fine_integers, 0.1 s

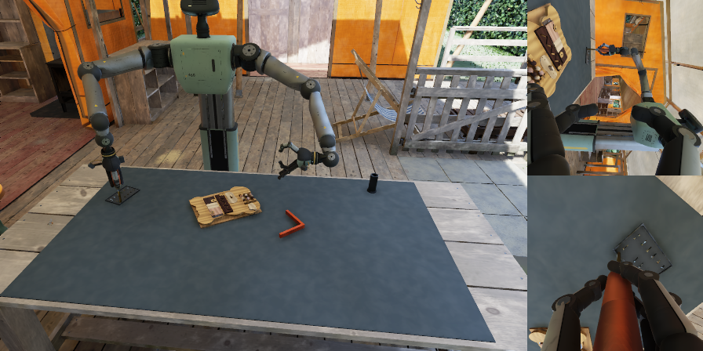R 521 -360 127, -2 0 -100, -83 -56 1, 27, tips 0 -18 144, 23 -1 146, 0 27 145, -23 1 145. L 449 409 269, -1 -100 0, 0 0 100, 43, tips 0 31 129, 23 -100 131, 0 -30 130, -23 -102 129. Base. Camera 1809 476 987, -85 -9 -52, -10 100 0
52069,-36011,12668,27678,-14774,-263,2719,0,-1805,14386,2303,-120,14609,0,2684,14509,-2303,140,14541,44947,40869,26947,15674,-17,-76,4346,0,3118,12879,2303,-10019,13136,0,-2997,13021,-2303,-10243,12908,0,0,0

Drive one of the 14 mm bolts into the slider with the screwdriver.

52056,-35777,12701,27626,-15044,-209,1255,0,659,13184,2303,-128,14613,0,-379,13294,-2303,-160,14441,44916,40876,26955,15671,-20,-74,4376,0,3184,12863,2303,-10332,12827,0,-2966,13009,-2303,-10250,12900,1,-14,1
